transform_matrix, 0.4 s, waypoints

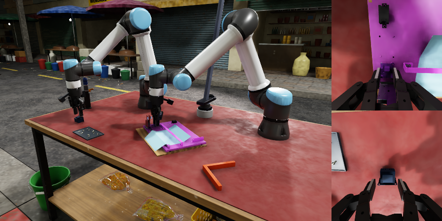R 544 -541 66, -5 -3 -100, -6 -100 3, 51. L 361 -110 50, -3 -4 -100, 51 86 -5, 27. Camera 1262 600 482, -77 -55 -31, -58 81 0
right matrix: 0.997 -0.055 -0.051 0.544 -0.057 -0.998 -0.027 -0.541 -0.050 0.030 -0.998 0.066; gripper: 0.051
left matrix: -0.861 0.508 -0.027 0.361 0.508 0.860 -0.038 -0.110 0.003 -0.047 -0.999 0.050; gripper: 0.027

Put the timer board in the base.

right matrix: 0.997 -0.055 -0.051 0.543 -0.057 -0.998 -0.027 -0.541 -0.050 0.030 -0.998 0.066
left matrix: -0.856 0.516 -0.022 0.361 0.516 0.856 -0.030 -0.110 0.003 -0.037 -0.999 0.049; gripper: 0.042
